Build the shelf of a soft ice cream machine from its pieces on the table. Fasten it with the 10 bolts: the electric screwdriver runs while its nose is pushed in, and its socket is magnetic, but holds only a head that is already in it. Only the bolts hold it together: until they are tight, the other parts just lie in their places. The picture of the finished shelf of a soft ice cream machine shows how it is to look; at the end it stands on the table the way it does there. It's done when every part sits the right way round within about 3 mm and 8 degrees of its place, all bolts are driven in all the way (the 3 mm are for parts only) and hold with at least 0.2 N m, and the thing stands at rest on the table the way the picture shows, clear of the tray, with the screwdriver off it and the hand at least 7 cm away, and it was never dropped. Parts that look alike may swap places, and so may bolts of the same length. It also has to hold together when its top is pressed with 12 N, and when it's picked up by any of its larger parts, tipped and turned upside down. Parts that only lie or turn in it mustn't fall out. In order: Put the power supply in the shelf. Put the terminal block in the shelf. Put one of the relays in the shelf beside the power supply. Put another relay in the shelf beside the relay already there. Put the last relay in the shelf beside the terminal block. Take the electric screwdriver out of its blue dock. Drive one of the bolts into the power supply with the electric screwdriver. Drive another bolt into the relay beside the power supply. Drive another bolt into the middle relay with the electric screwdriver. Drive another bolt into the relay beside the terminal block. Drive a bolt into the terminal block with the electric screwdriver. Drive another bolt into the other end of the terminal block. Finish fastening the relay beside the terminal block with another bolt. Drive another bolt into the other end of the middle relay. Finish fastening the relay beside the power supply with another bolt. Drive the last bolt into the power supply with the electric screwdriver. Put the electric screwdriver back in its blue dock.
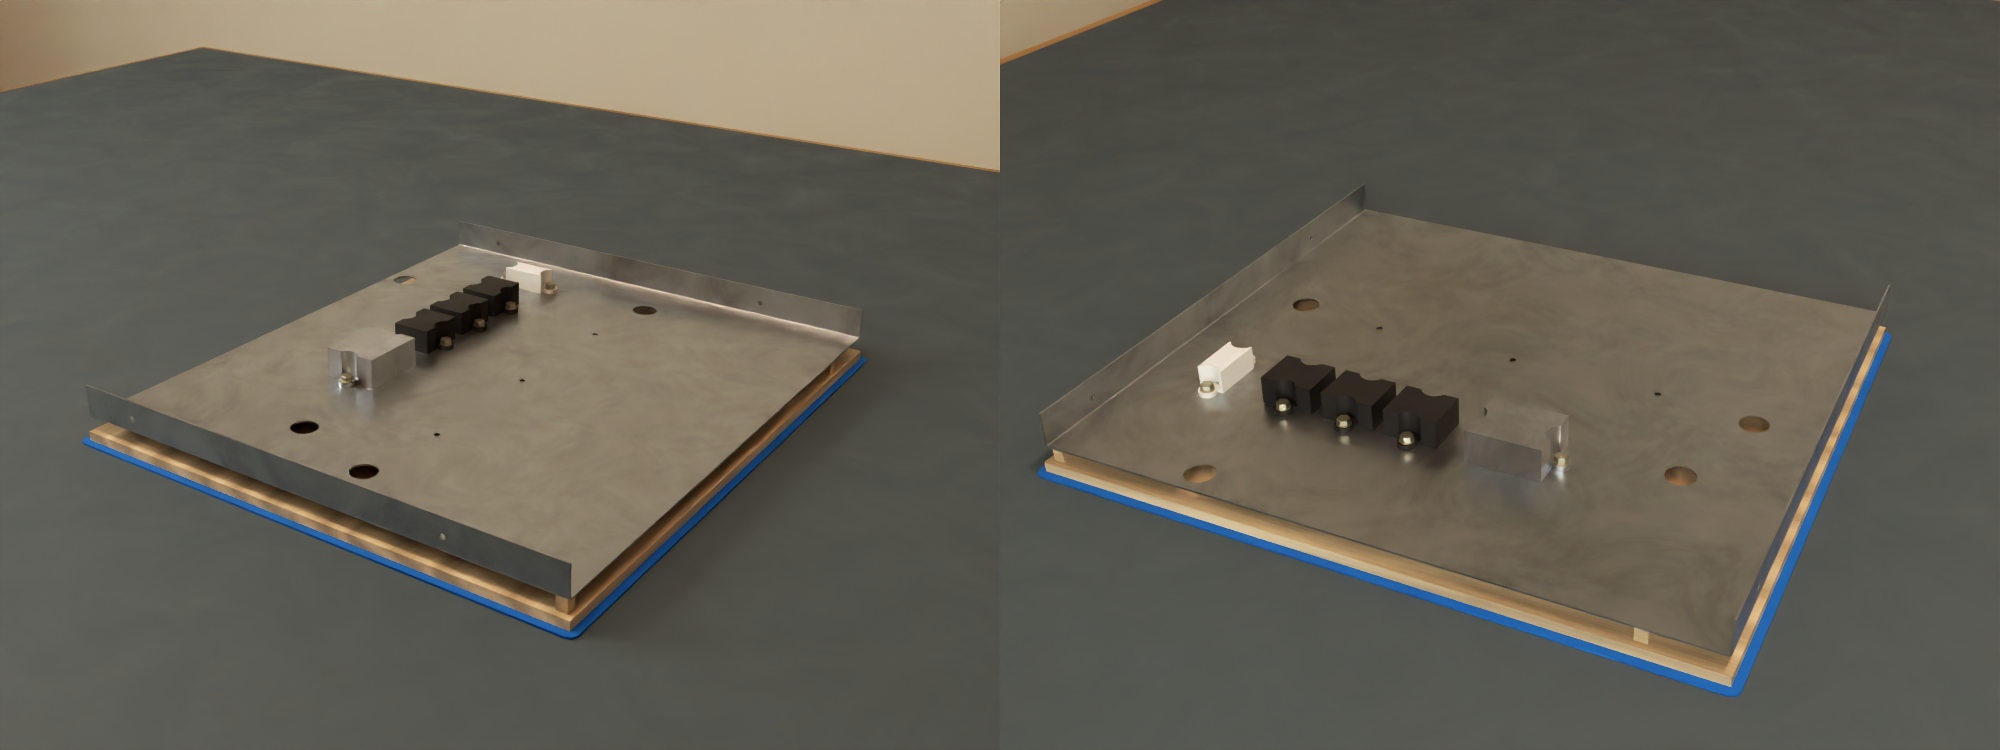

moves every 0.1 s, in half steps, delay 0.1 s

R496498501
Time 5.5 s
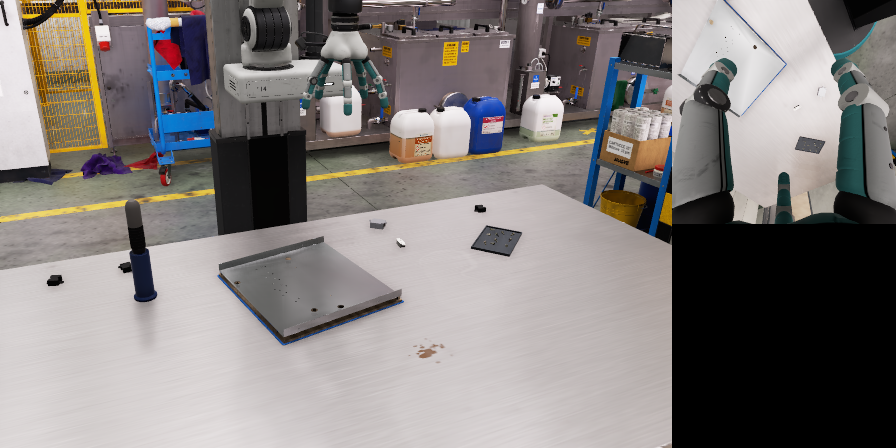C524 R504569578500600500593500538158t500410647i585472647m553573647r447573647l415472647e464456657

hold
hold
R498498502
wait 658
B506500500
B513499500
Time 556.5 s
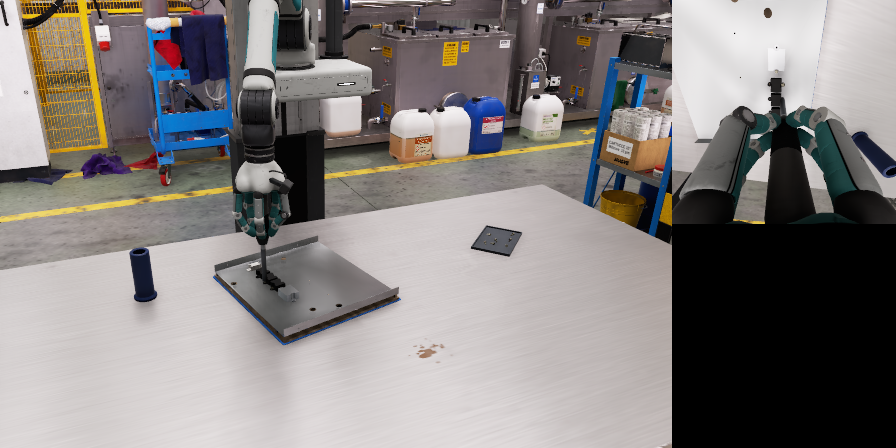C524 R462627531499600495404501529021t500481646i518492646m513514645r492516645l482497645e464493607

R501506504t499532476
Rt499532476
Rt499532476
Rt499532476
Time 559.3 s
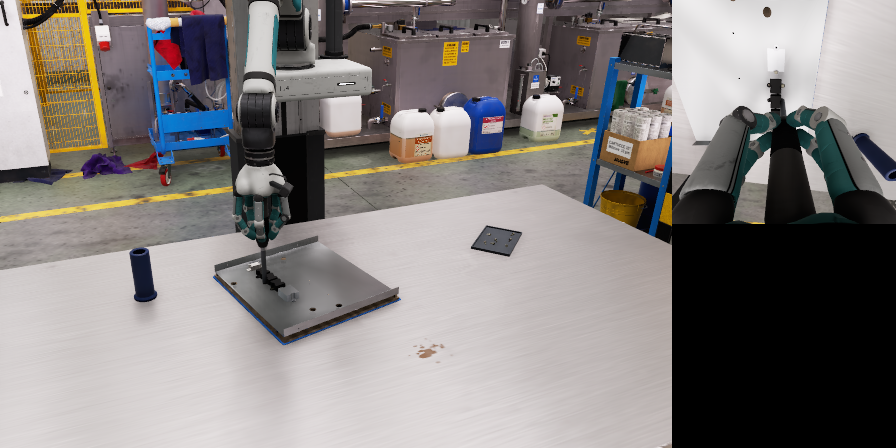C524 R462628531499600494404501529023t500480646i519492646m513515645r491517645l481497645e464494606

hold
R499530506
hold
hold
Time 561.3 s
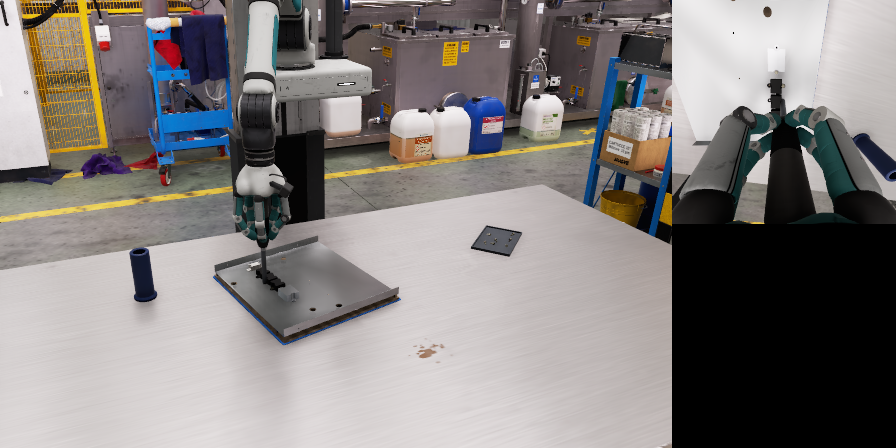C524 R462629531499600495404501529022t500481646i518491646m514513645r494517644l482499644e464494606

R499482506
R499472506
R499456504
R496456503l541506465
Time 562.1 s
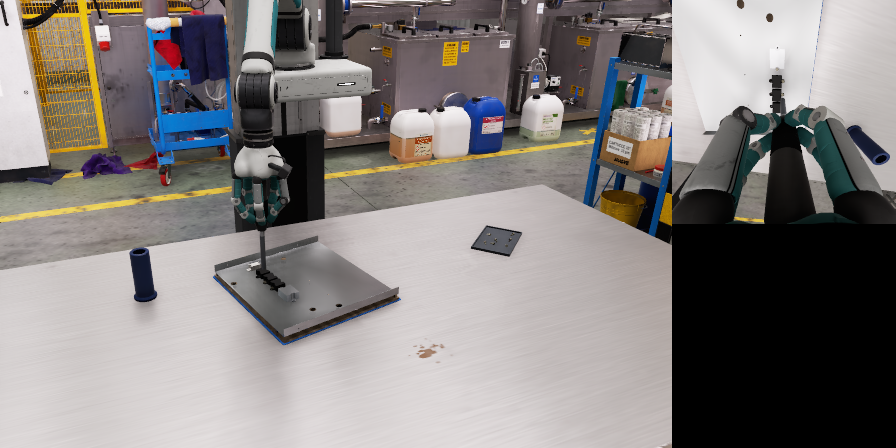C524 R462619532499600495404501529022t500480646i518490646m515512645r494517644l483500645e464488610

Rm471469464
R498496502i460517463l541505464
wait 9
Ri460518463
hold
hold
hold
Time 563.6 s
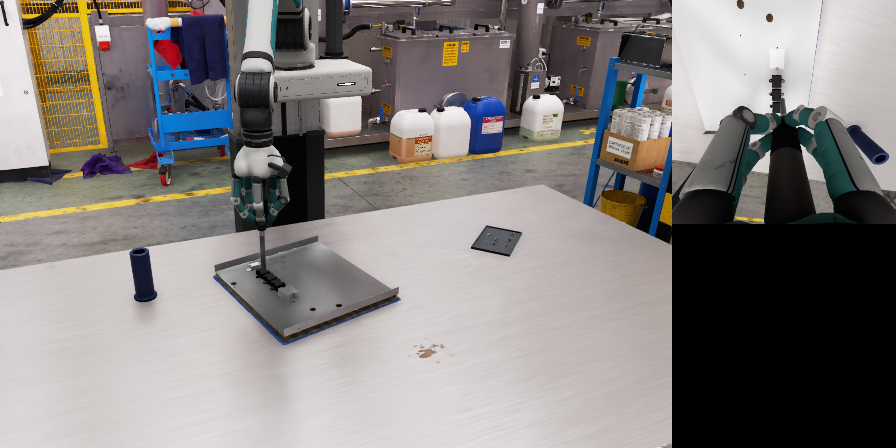C524 R461619532499600495404501529022t500480646i518491646m514513645r494517644l482499645e464488610

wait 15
Rl541504464
hold
hold
Rm471469464l541505464
hold
hold
hold
hold
hold
hold
hold
hold
hold
hold
Rr519463465
hold
hold
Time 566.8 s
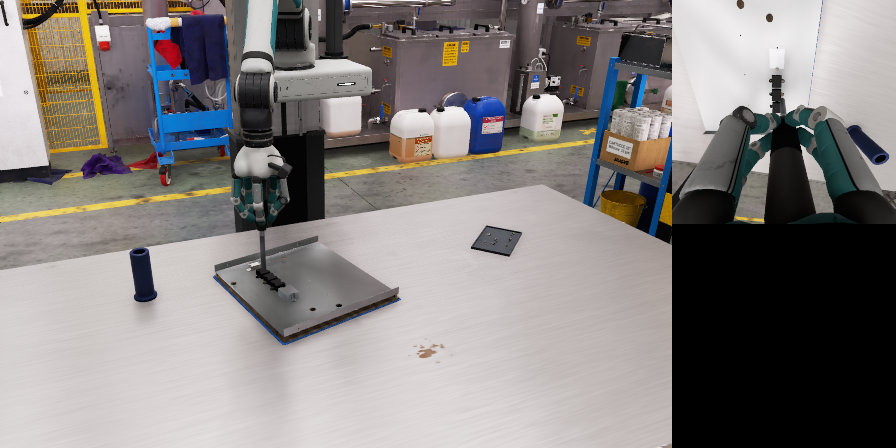C524 R461619532499600495404501529022t500480646i518491646m514513645r494517645l482499645e464488610

hold
hold
hold
hold
hold
hold
hold
hold
hold
hold
hold
hold
hold
hold
hold
Rr519464464
hold
hold
hold
hold
hold
hold
hold
hold
hold
hold
hold
hold
hold
Ri460517463
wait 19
Rt501532476
Rt501532476
Rt501532476
Rt501532476
Rt501532476
Rt501532476
Rt501532476r520464464
Rt501532476
Rt501532476
Rt501532476
Rt501532476
Rt501532476l541505463
Rt501532476
Rt501532476
Rt501532476
Rt501532476
Rt501532476
Rt501532476
Rt501532476
Rt501532476
Rt501532476
Rt501532476
Rt501532476
Rt501532476
Rt501532476
Rt501532476
Rt501532476
Rt501532476
Rt501532476
Rt501532476
Rt501532476
Rt501532476
Rt501532476
Rt501532476
Rt501532476
Rt501532476
Rt501532476
Rt501532477
Rt501532477
R503496504t501532477
R514490508500498500500t501532476
R529482513t501532476
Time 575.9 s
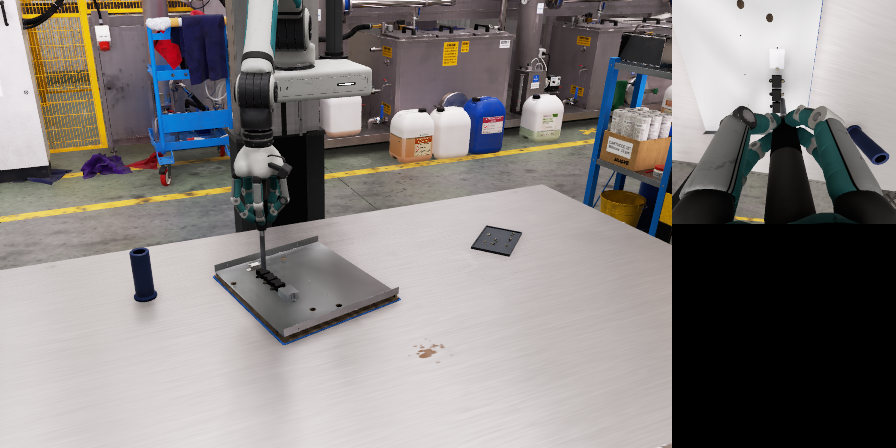C524 R462619532499600495404501529022t500480646i518491646m514513645r494517645l482499645e464488610

R553474525500494500500t501532476
R573472536500492500500t501532476
R589478541500492500500t501532476
R595488544500492500500t501532476
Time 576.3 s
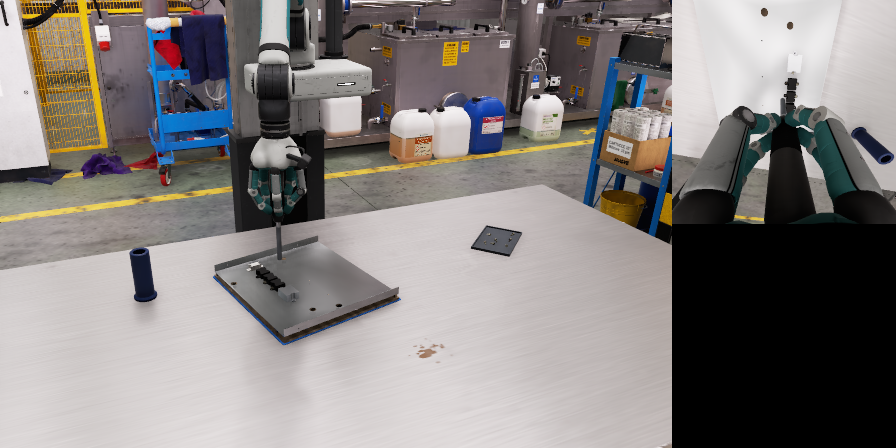C524 R472615536500600495403501526022t500480646i518491646m514513645r494517645l482499645e469483614

R597494546500490500500t501532476
R595496546500490500500t501532476
R596496548500490500500t501532476
R597494546500492498500t501532476
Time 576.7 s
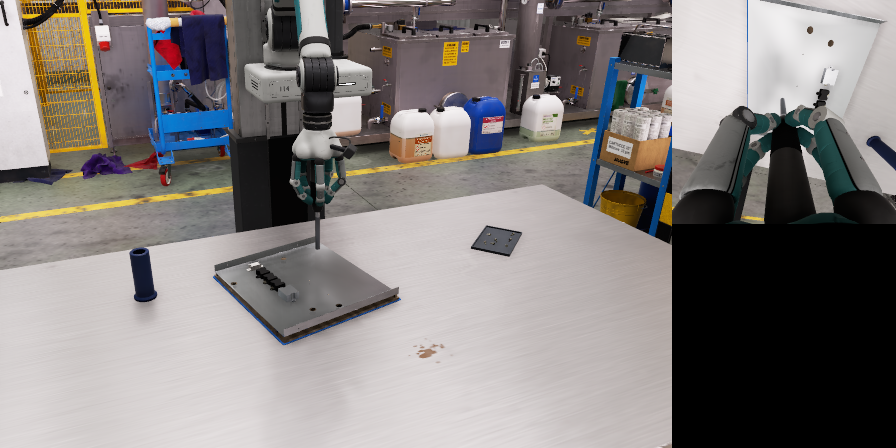C524 R493614545499600495402500519022t500480646i518491646m514513645r494517645l482499645e479479619

R597494544502492498500t501532476
R597496542502490498500t501532476
R598496539500490498500t501532476
R598496539500490500500t501532476
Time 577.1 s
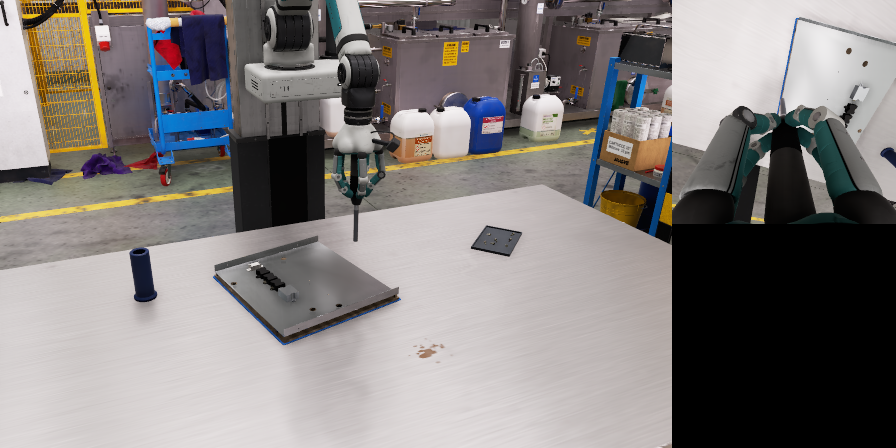C524 R514613555500600495401500512022t500480646i518491646m514513645r494517645l482499645e489477624

R597496542500490500500t501532476
R595498544500492498500t501532476m471470464
R595500544500492498500t501532476
R593502544500490498500t501532476
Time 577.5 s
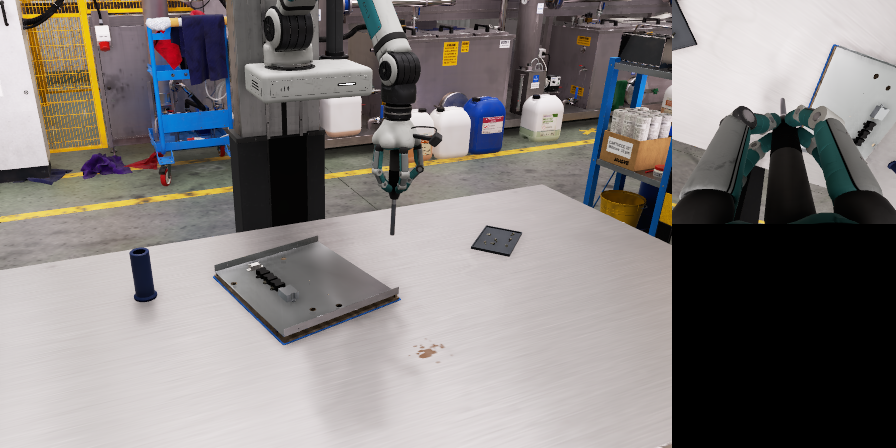C524 R538613564500600495400500505022t500480646i518491646m514513645r494517645l482499645e501478629

R594500546502490498500
R594500548502490500500
R595500544500490500500
R597502542500492498500
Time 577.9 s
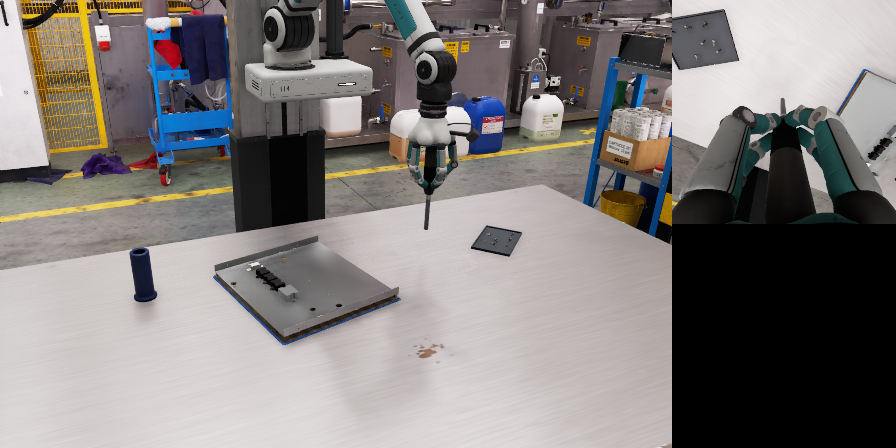C524 R557614573500600495400500498022t500480646i518491646m514513645r494517645l482499645e509481632

R599502541500492498500
R597506542500490498500
R597508542500490498500
R592510541500492498500
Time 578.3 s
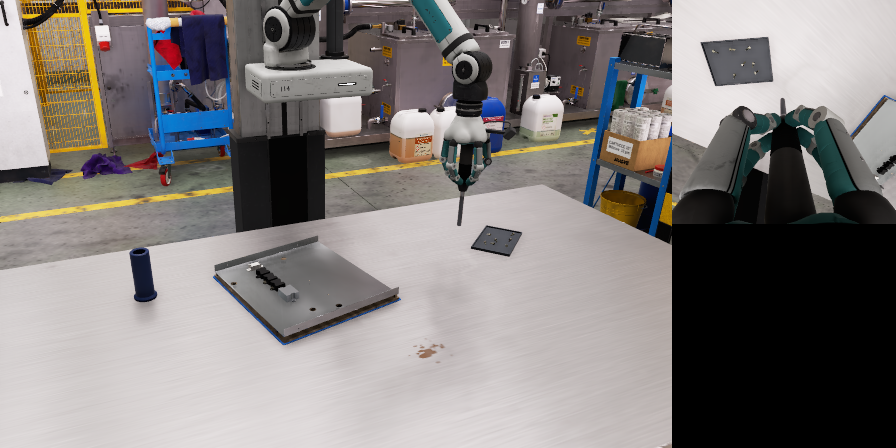C524 R581616583501600495400500491022t500480646i518491646m514513645r494517645l483499645e522488636

R586514540500492498500
R573518536500492500500
R552516527500494500500
R529510517500496498500
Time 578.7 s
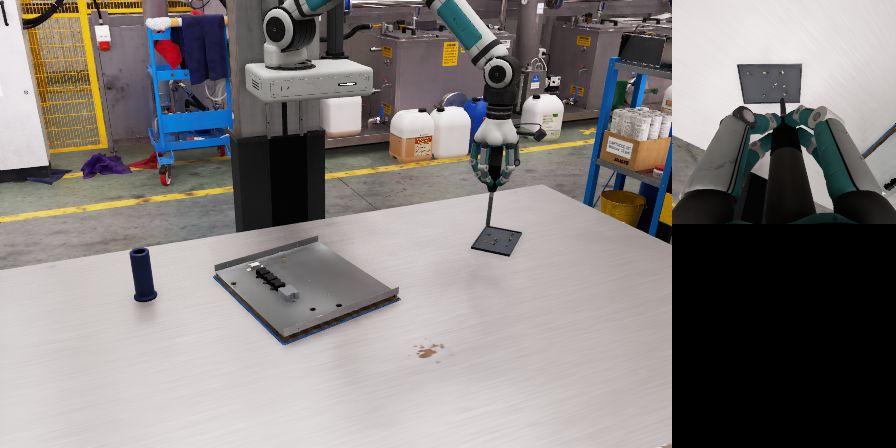C524 R597620590501600495401500485022t500480646i518491646m514513645r494517645l483499645e530495639

R512502508
R502498502
hold
hold
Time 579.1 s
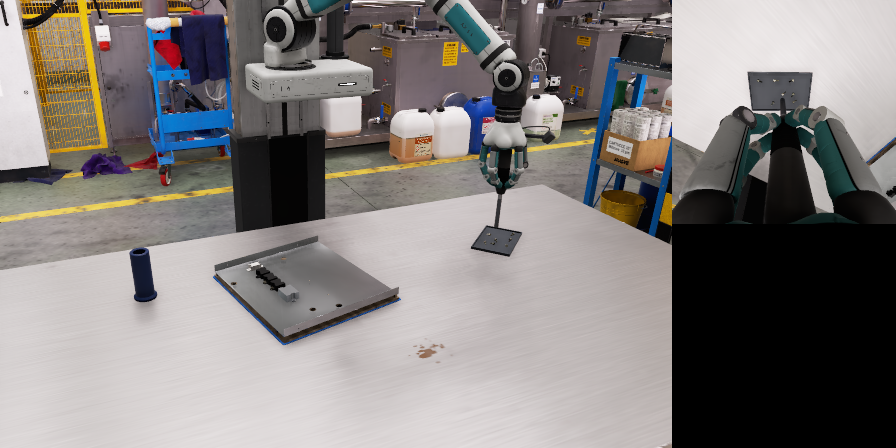C524 R602622592501600495401501484022t500480646i518491646m514513645r494517645l483499645e532498639

hold
hold
Rt501532477
Rt501532477
Rt501532477m472469465
hold
hold
Rr519463463
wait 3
Rt501532476
Rt501532476
Rt501532477
Rt501532477
Rt501532477
Rt501532477
Rt501532477
Rt501532477
Rt501532477
Rt501532477
Rt501532477
Rt501532477
Rt501532477
Rt501532477
Rt501532477
Rt501532477
Rt501532477l541506463
Rt501532477
Rt501532477
Rt501532477
Rt501532477
Rt501532477
Rt501532477
Rt501532477
Rt501532477
Rt501532477
Rt501532477
Rt501532477
Rt501532477
Rt501532477
Rt501532477
Rt501532477
Rt501532477
Rt501532477
Rt501532477
Rt501532477
Rt501532477
Rt501532477
Rt501532477
Rt501532477
Rt501532477
Rt501532477l541505463
Rt501532477
Rt501532477
Rt501532477
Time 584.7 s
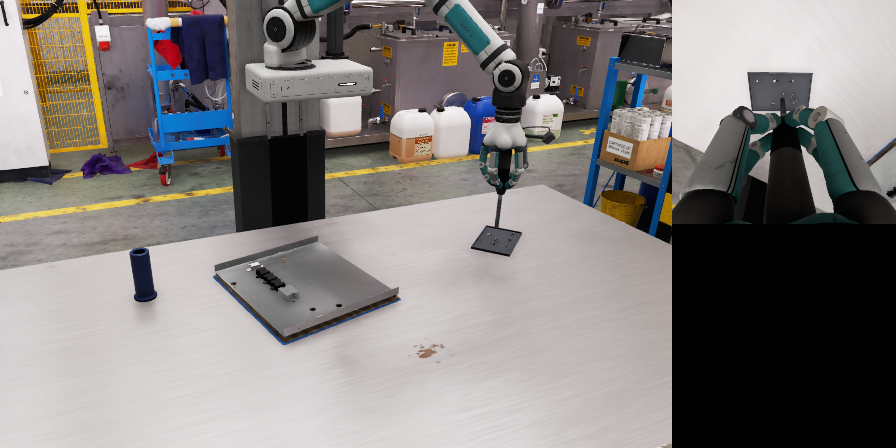C524 R602622592502600495401501484022t500480646i518491646m514513645r494517644l483499645e532498639

Rt501532477
Rt501532477
Rt501532477r520464463
Rt501532477
Rt501532477
Rt501532477
Rt501532477
Rt501532477
Rt501532477
Rt501532477
Rt501532477
Rt501532477
Rt501532477
Rt501532477
Rt501532477
Rt501532477
Rt501532477
Rt501532477
Rt501532477
Rt501532477
Rt501532477
Rt501532477
Rt501532477
Rt501532477
Rt501532477
Rt501532477
Rt501532477r519463463
Rt501532477
Rt501532477
Rt501532477
Rt501532477
Rt501532477
Rt501532477
Rt501532477
Rt501532477
Rt501532477
Rt501532477
Rt501532477
Rt501532477
Rt501532477
Rt501532477
Rt501532477
R496506501t501532477
R496518499t501532477
R498528498t501532477
R500532498t501532477
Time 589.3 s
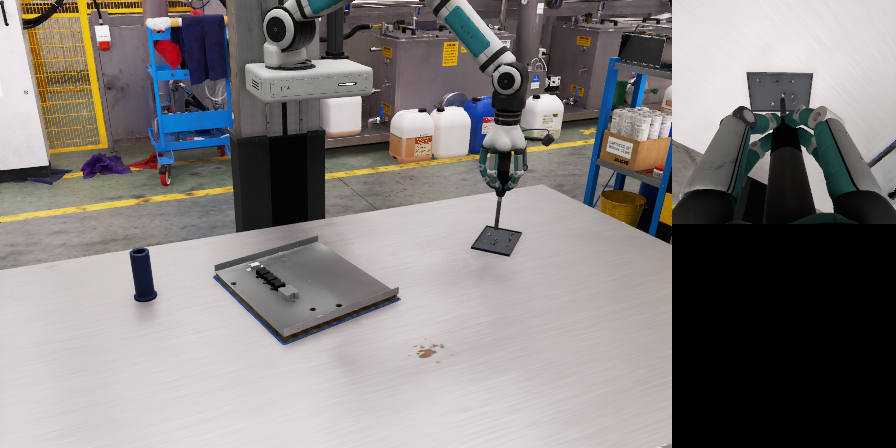C524 R602624592502600495401501484022t500480646i518491646m514513645r494517644l483499645e532499639

R500526500t501532477
R498514502t501532477
R499504504500498498500t501532477
R497502507500494500500t501532477
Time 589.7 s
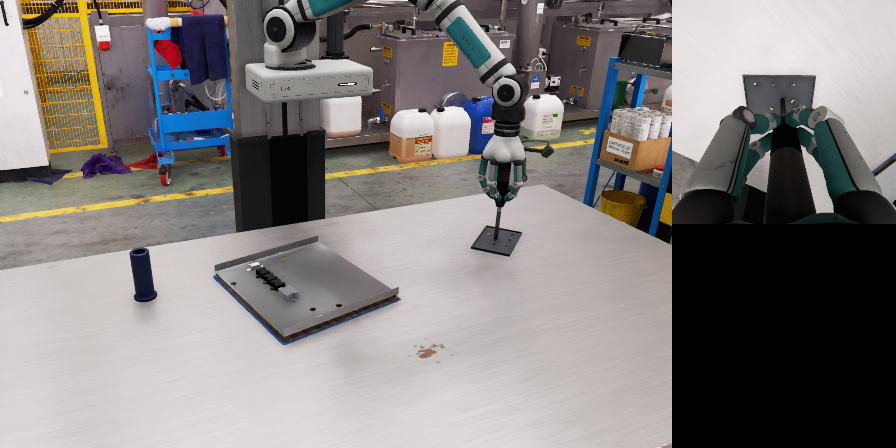C524 R602630591501600495401501484022t500480646i518491646m514513645r494517644l483499645e534503638

R500502520500468500500t501532477
R504504536502436500500t501532477
R514502544502412500500t501532477
R523500541500400500500t501532477
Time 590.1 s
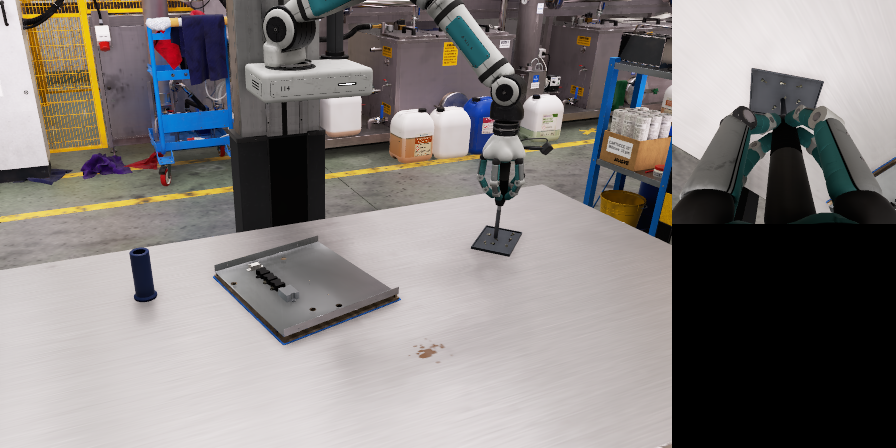C524 R603630595503600495408501461022t500480646i518491646m514513645r494517644l483499645e534502639

R532500533500396500500t501532477
R539500526502398500500t501532477
R542500519502418500500t501532477
R541502515502444500500t501532477
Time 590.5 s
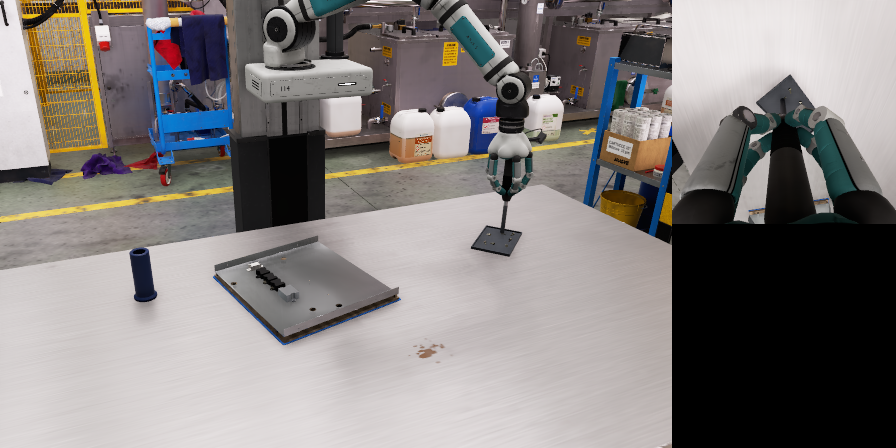C524 R610630602505600498458500409022t500480646i518491646m514513645r494517644l483499645e537504642

R536500510502470500500t501532477
R525500506t501532477
R514500502500498498500t501532477
R508498499t501531477
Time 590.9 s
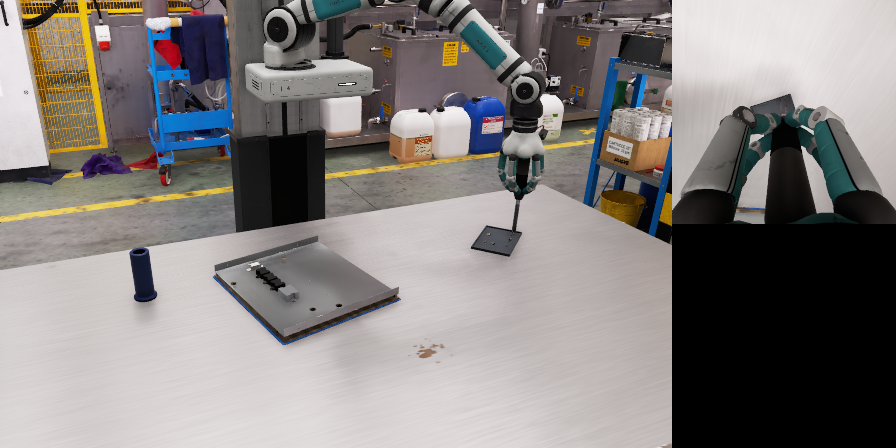C524 R618630603504600500483501401022t500481646i518491646m514513645r494517644l482499645e540510643

R504494501t501531477
R500488502t501531477
R488482512492502489500t501532477
R472480525480504481500t501532477
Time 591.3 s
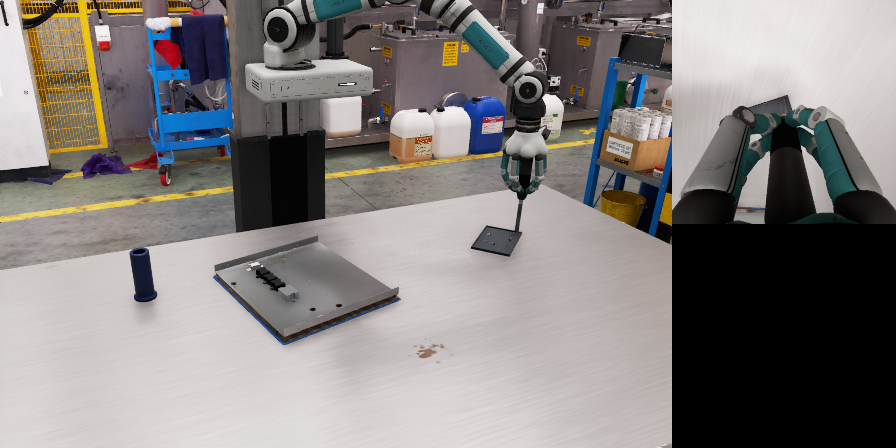C524 R619629603505600499483500401022t500480646i518491646m514513645r494517644l482499645e540507644

R457486532477504472500t501532477r520463463
R448496529478504465500t501532477i460516463
R447504522483504462500t501532477
R450510517491504461500t501532477
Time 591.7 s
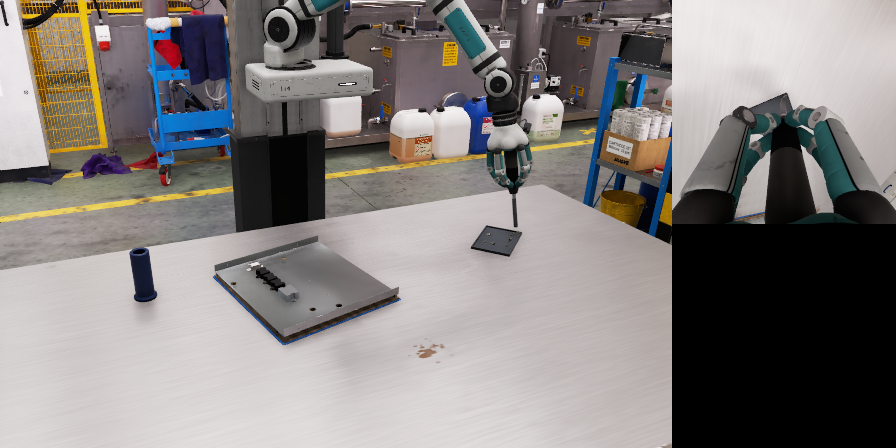C524 R612628608523596484479489403022t500480646i518491646m514513645r494517644l483499645e534493649

R447516511495504458500t501532477
R443520508494504456500t501532477
R440522505500508453500t501532477
R443522502507512450500t501532477
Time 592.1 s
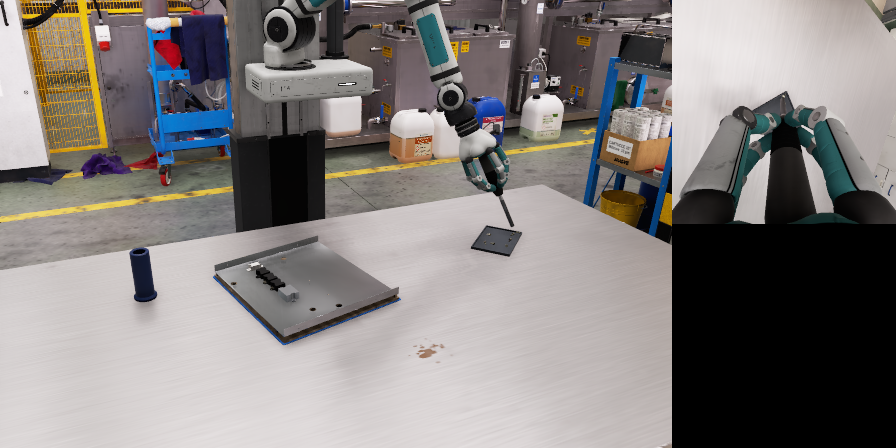C524 R600632611553581477472491405022t500480646i518490646m514512645r494517644l483499645e529489645

R449528499517514448500t501532477
R454532494523514447500t501532477
R456538494527514446500t501532477
R458542493529512448500t501532477l542505463
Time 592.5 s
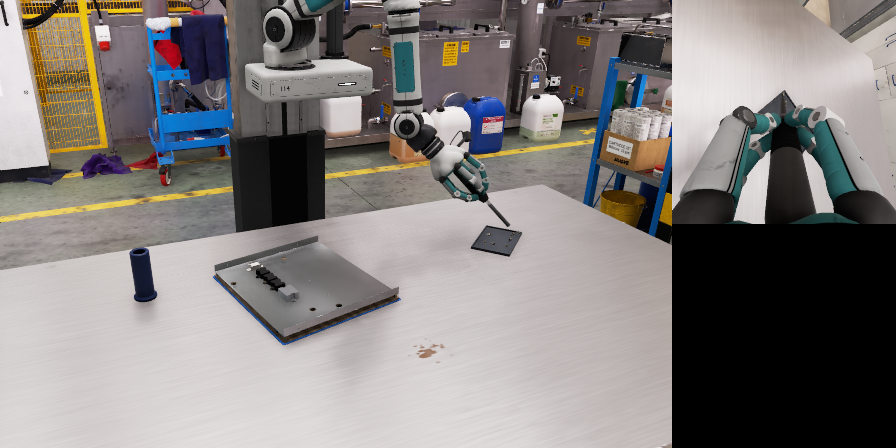C524 R590638610578559479463516409021t500480646i518490646m514512645r494517644l483499645e529503631

R465542496528510452500t501532477
R475536498522508462500t501532477
R486524500514504475500t501532477
R492510501t501532477i461517464
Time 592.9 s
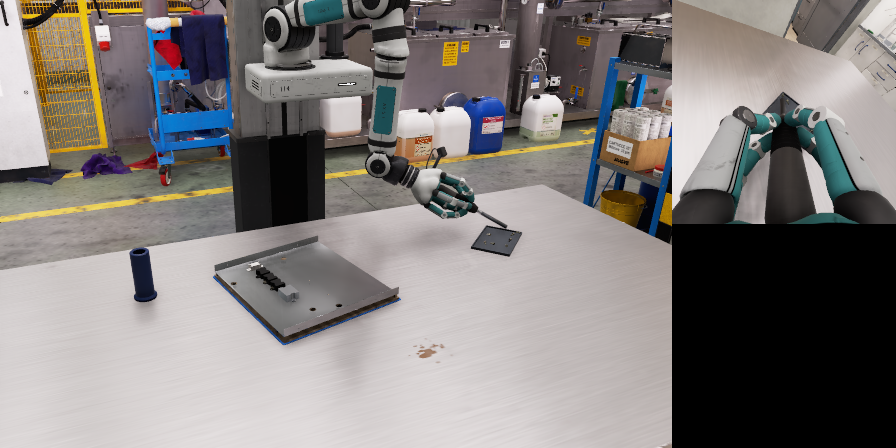C524 R585645609590538482465542416021t500480646i518490645m514512645r494517644l483499645e528519621

Rt501532477
Rt501532477
Rt501532477
Rt501532477
Rt501532477
Rt501532477
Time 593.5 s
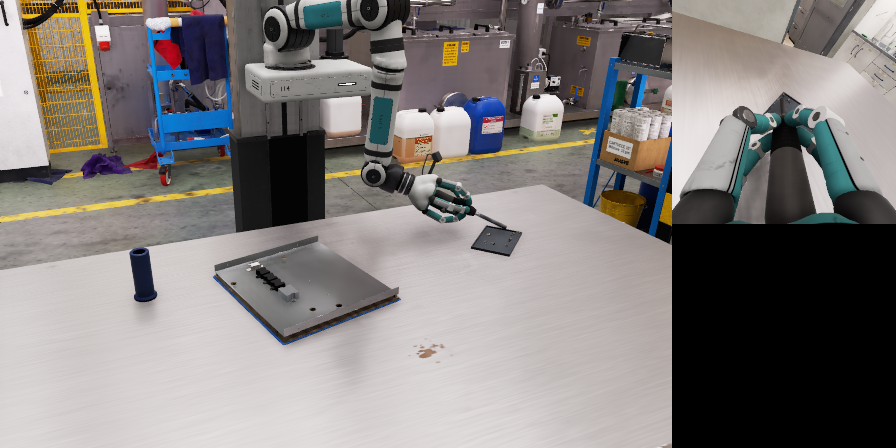C524 R584647609592535482467545417021t500480646i518490646m514512645r494517644l483499645e527523619

R498496500t501532477
Rt501532477
Rt501532477
Rt501532477
Rt501532477
Rt501532477
Rt501532477
Rt501532477
Rt501532477m472470466
Rt501532477
Rt501532477
Rt501532477
Rt501532477
Rt501532477
Rt501532477i461518464
Rt501532477
Rt501532477
Rt501532477l542504462
Rt501532477
Rt501532477
Rt501532477
Rt501532477
Rt501532477
Rt501532477
Rt501532477
Rt501532477
Rt501532477
Rt501532477
Rt501532477
Rt501532477
Rt501532477
Rt501532477
Rt501532477
Rt501532477
Rt501532477
Rt501532477
Rt501532477
Rt501532477r519463462
Rt501532477
Rt501532477
Rt501532477
Rt501532477
Rt501532477
R504500499508504499500t501532477
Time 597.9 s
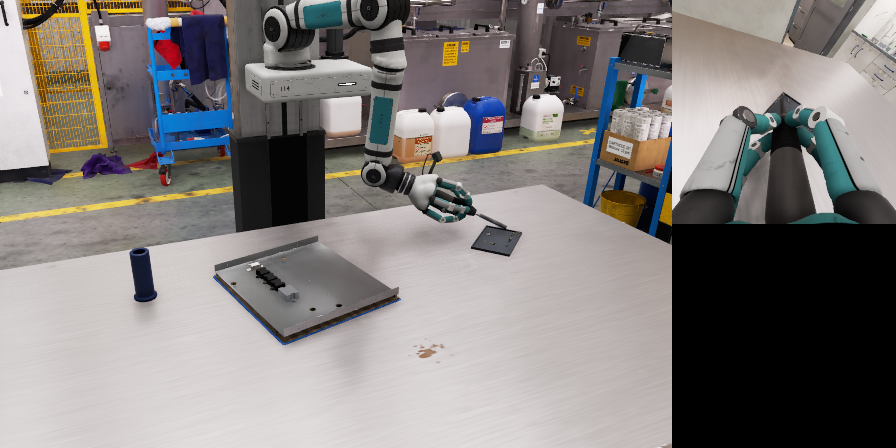C524 R584647609592535482467545417021t500480646i518491646m514513645r494517644l483499645e527523619

R512502498516508497500t501532477
R516506499520508497500t501532477
R514508500520508497500t501532477
R512506500514506498500t501532477
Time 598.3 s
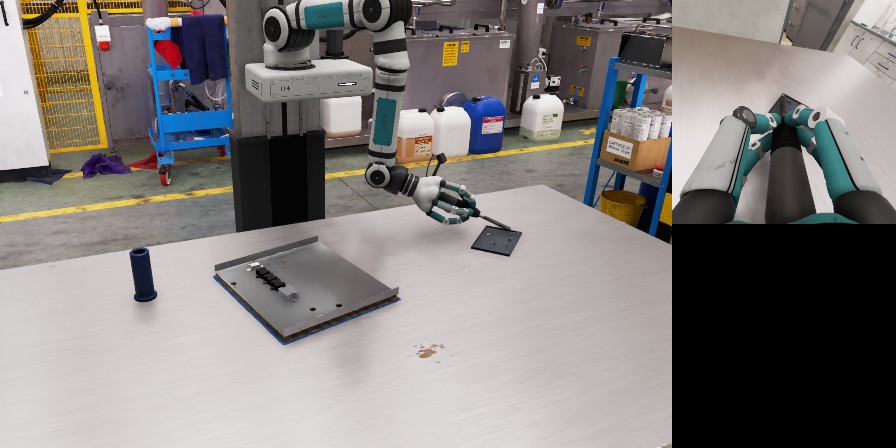C524 R587648609592535482464556426021t500480646i518491646m514513645r494517644l483499645e529525620

R509502503t501532477
R508498501t501532477
R508498499t501531477
R508498497t501531477
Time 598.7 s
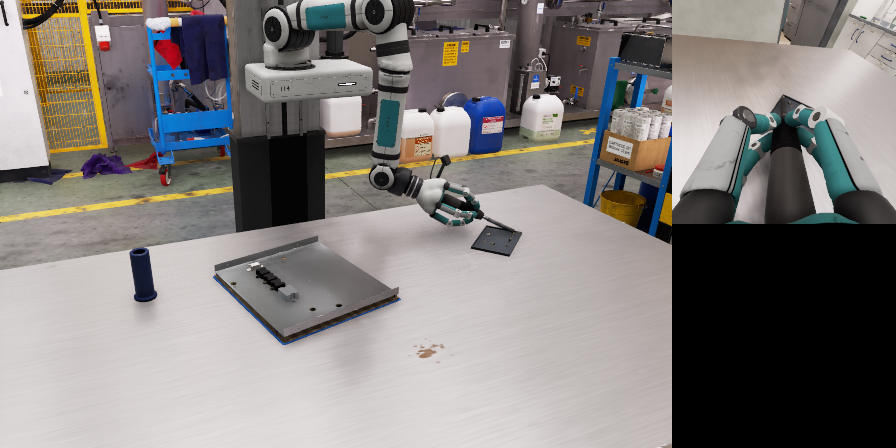C524 R590649608592535481463558428021t500480646i518491646m514513645r494517644l483499645e530525621

R506498497496498501500t501531477
R504498499484492503500t501532477
R502498500468486506500t501532477
R500498500465484506500t501531477
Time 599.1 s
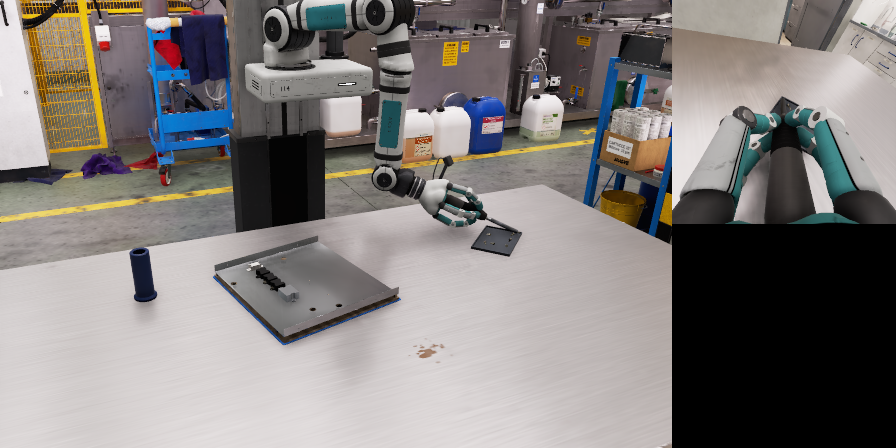C524 R591649608592534481465552422021t500480646i518491646m514513645r494517644l483499645e531526622

R498498500468486506500t501531477
R498498500492496503500t501531477
R496498501518506499500t501531477
R494494501524508498500t501531477
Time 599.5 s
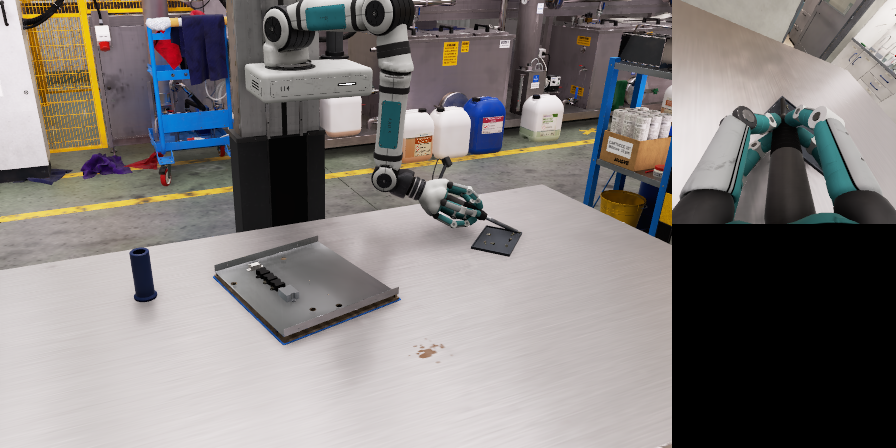C524 R591649607592534482468540414021t500480646i518491646m514513645r494517644l483499645e530526621

R488490502514504498500t501531477
R478484504t501531477
R470482505t501531477
R473482507t501531477
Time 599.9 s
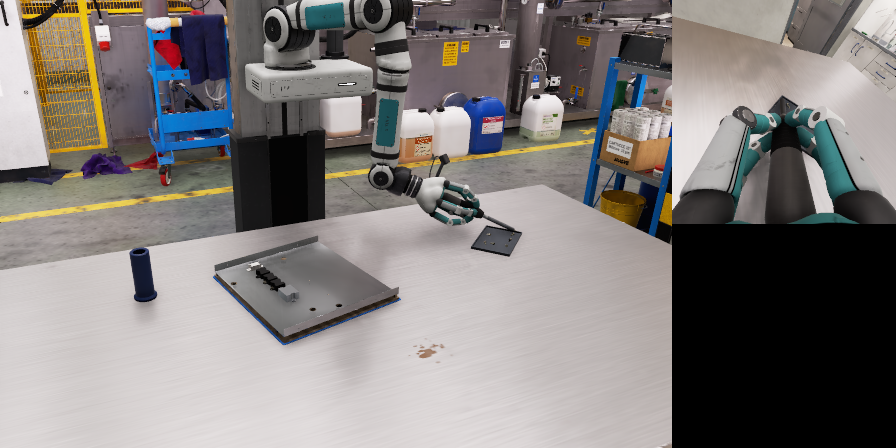C524 R587647608592534482466548419021t500480646i518491646m514513645r494517644l483499645e528524620

R477486508t502531477
R484490503500500500500t502531477
Rt502531477
Rt502531477m473469466
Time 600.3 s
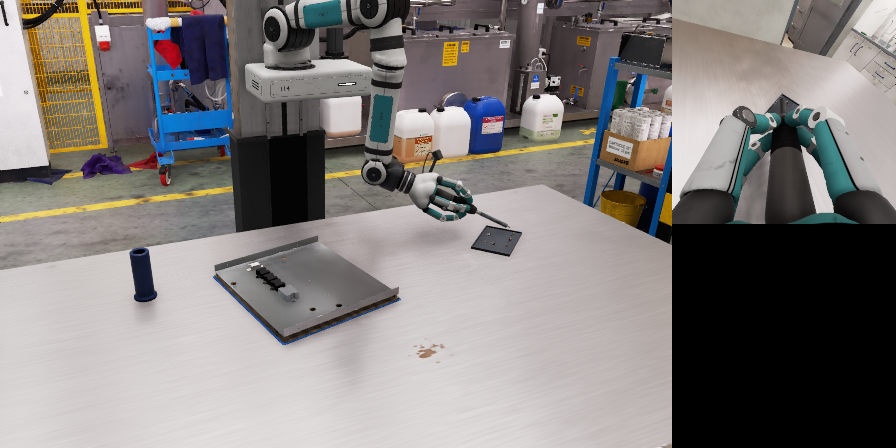C524 R584645609592535482466548419021t500480646i518491646m514513645r494517644l483499645e527522619

Rt502531477
Rt502531477
Rt502531477
Rt502531477
Rt502531477
Rt502531477
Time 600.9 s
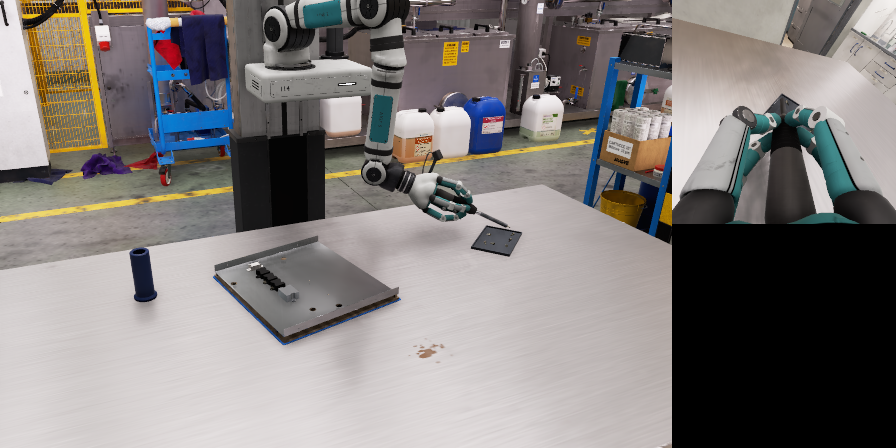C524 R584646609592535482466548419021t500480646i518491646m514512645r494517644l483499645e527522619

Rt502531477
Rt502531477
Rt502531477
Rt502531477
Rt502531477
Rt502531477
Rt502531477
Rt502531477
Rt502531477
Rt502531477
Rt502531477
Rt502531477
Rt502531477i460517463
Rt502531477
Rt502531477
Rt502531477
Rt502531477m472470466
Rt502531477
Rt502531477
Rt502531477
Rt502531477
Rt502531477
Rt502531477
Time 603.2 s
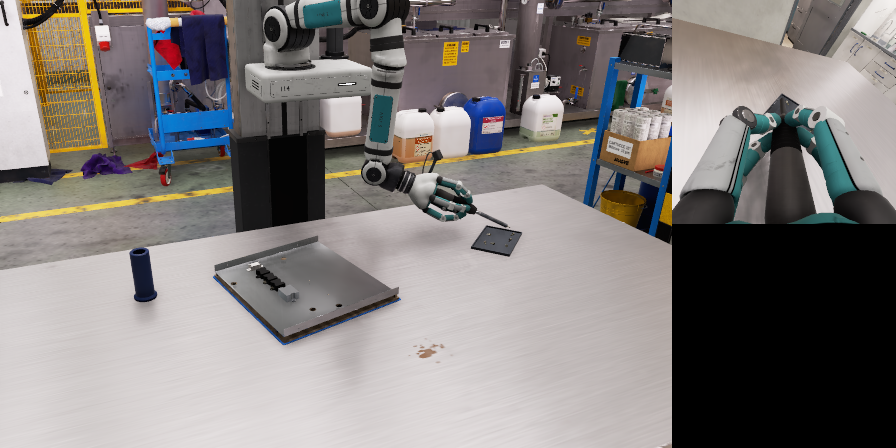C524 R584646609592535482466548419021t500480646i518491646m514512645r494517644l483499645e527522619

Rt502531477
Rt502531477
Rt502531477
Rt502531477
Rt502531477
Rt502531477
Rt502531477
Rt502531477
Rt502531477
Rt502531477
Rt502531477
Rt502531477
Rt502531477
Rt502531477
Rt502531477
Rt502531477
Rt502531477
Rt502531477
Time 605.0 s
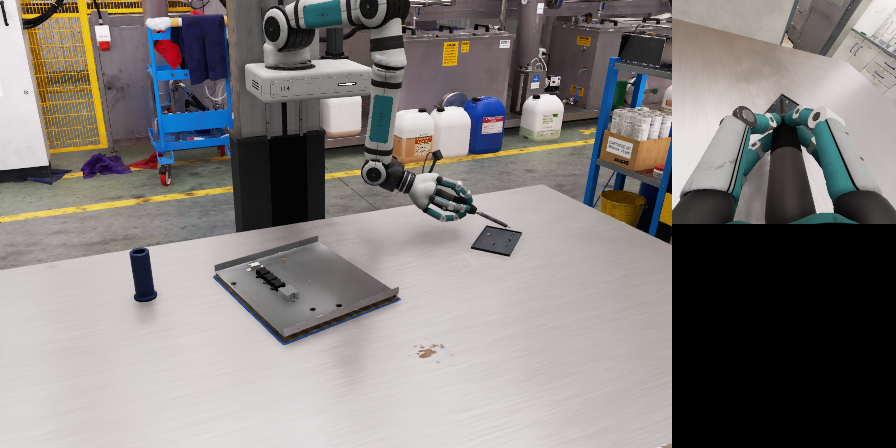C524 R584646609592535482466548419021t500480646i518491646m514512645r494517644l483499645e527522619

Rt502531477
Rt502531477
Rt502531477
Rt502531477
Rt502531477
Rt502531477
Rt502531477
R496492501500502502500t502531477
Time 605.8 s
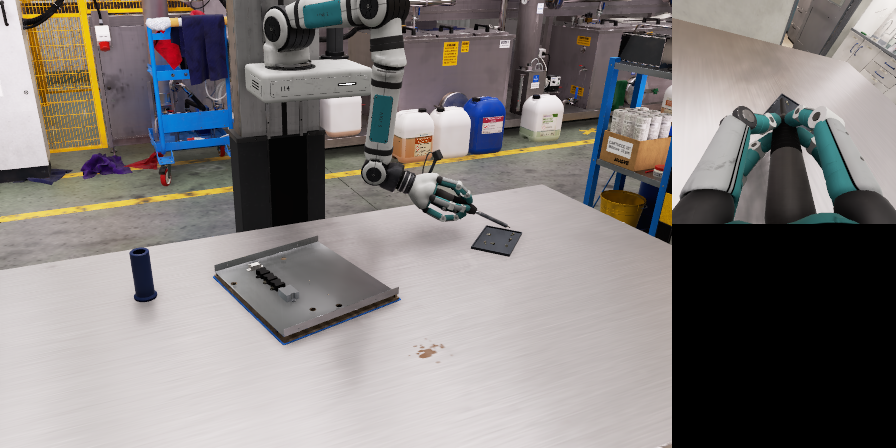C524 R584646609592535482466548419021t500480646i518491646m514512645r494517644l483499645e527522619

R489480498501502504500t502531477
R477464494500506510500t502531477
R457448487499510518500t502531477
R440438482500514524500t502531477
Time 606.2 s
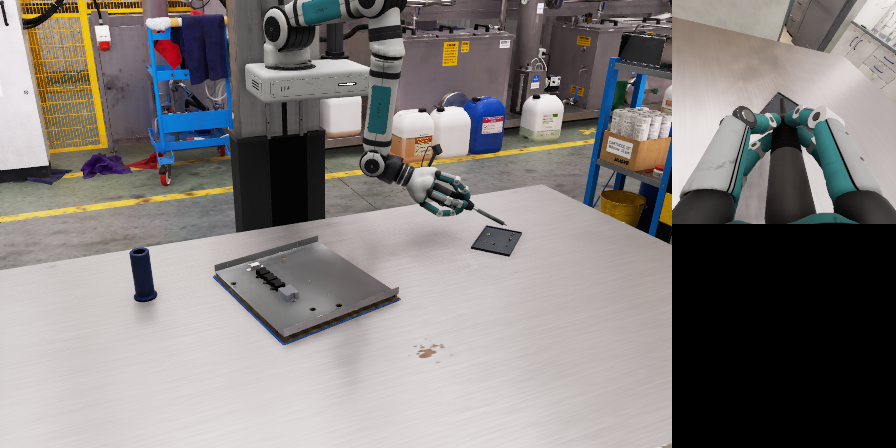C524 R581641608589540479461546420021t500480646i518491646m514512645r494517644l483499645e526516620

R428438474501518528500t502531477
R419442470501520530500t502531477
R416448470502520532500t502531477
R413454469502522532500t502531477i461518463
